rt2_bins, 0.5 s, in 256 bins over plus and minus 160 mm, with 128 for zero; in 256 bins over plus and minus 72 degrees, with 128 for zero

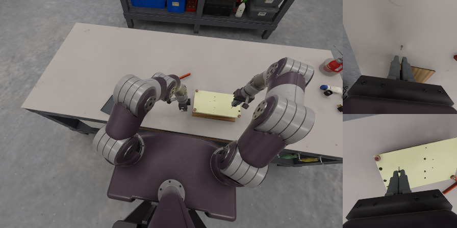R 461 -312 168, -1 12 -99, 0 99 12, 6. L 434 -20 53, -1 -22 -98, 100 4 -2, 9. Base. Camera 1 7 940, 39 6 -92, 16 -99 0

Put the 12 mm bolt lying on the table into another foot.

0 130 86 112 119 128 128 255 128 127 117 128 128 127 229 128 128 128
